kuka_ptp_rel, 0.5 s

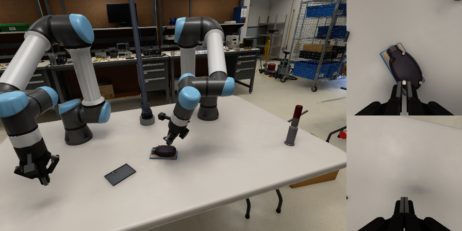R joints -18 5 118 123 90 -30, 545 -438 133, 0 0 -100, 20 -98 0, 0. L joints 22 19 103 102 71 -123, 431 39 107, -42 -18 -89, -59 80 12, 6. Camera 1144 -150 581, -87 25 -43, 30 95 -4

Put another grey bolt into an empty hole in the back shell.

L: PTP_REL {A1 -6.11, A2 -1.24, A3 7.17, A4 4.97, A5 -5.78, A6 -9.64}
L: GRIP(0.1)
